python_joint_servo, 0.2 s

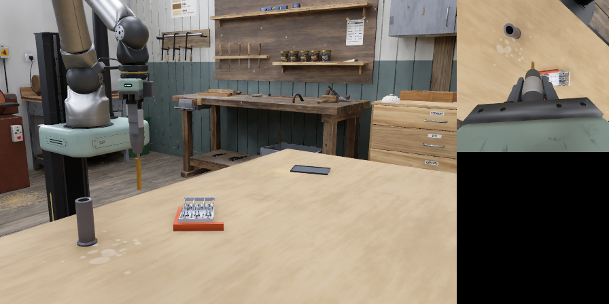R joints 51 29 40 109 -24 51 -35, 488 -161 274, -1 0 -100, -59 81 0, 36. Torso joints 590. Base. Camera 1271 -803 430, -60 77 -22, 79 61 0
arm.servo_j([0.898, 0.504, 0.700, 1.904, -0.419, 0.886, -0.614])
arm.gripper.move(0.036)
torso.move(0.590)
base.move(0.000, 0.000, 0.000)

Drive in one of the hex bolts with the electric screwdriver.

arm.servo_j([0.788, 0.541, 0.690, 1.899, -0.446, 0.857, -0.540])
arm.gripper.move(0.000)
